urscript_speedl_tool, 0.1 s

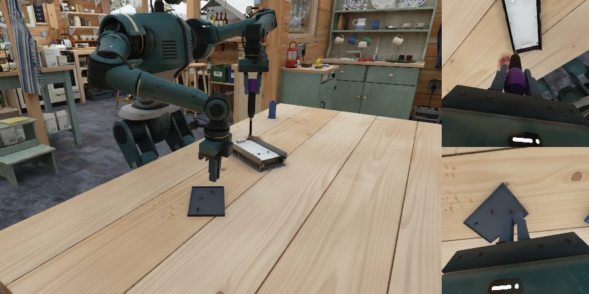R -19 381 756, -5 99 9, 45 -6 89, 9. L 120 206 1131, 0 100 0, -100 0 -7, 35. Base. Camera 436, 0 36 93, 100 0 0

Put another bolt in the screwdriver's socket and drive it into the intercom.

speedl(in_tool([-0.018, -0.028, 0.046, 0.17, -0.22, -0.21]), a=5) # right
rq_move(234) # right
speedl(in_tool([0.000, 0.000, 0.000, 0.00, 0.00, 0.00]), a=5) # left
rq_move(255) # left
set_base([0.000, 0.000, 0.00])
